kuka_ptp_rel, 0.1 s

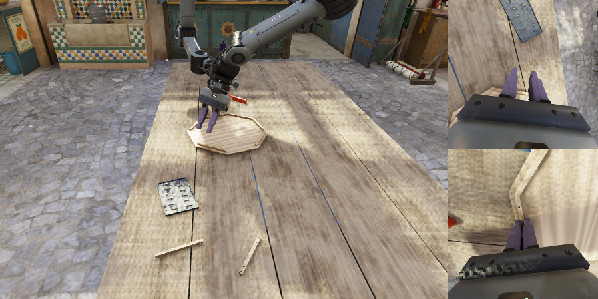R joints -4 11 -54 97 -43 -85 129, 191 19 25, 0 0 -100, 52 85 0, 8. L joints 68 48 -111 109 -31 -46 -30, 470 198 134, 50 -6 -87, 28 -93 23, 26. Torso joints 544. Base. Camera 1108 771 595, -67 -51 -54, -61 79 1

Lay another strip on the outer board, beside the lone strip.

R: GRIP(25.9)
